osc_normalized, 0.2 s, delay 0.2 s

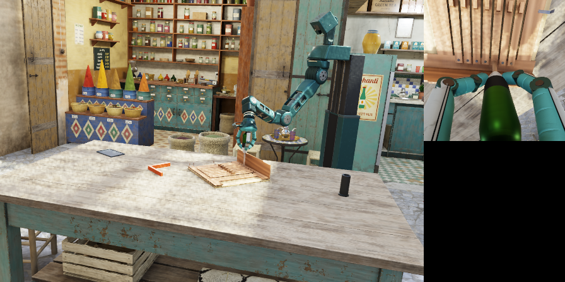R 549 234 129, 4 -2 -100, -13 -99 1, 24, tips 0 -19 151, 18 11 151, -18 10 151. Base. Camera 1077 2058 605, -18 -96 -23, -98 17 5

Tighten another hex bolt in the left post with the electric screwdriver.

[0.000, 0.000, 0.000, 0.000, 0.000, 0.000, 0.89, 0.000, 0.000, 0.000, 0.000, 0.000, -0.006, 0.000, 0.000, -0.006, 0.000, 0.000, 0.000]
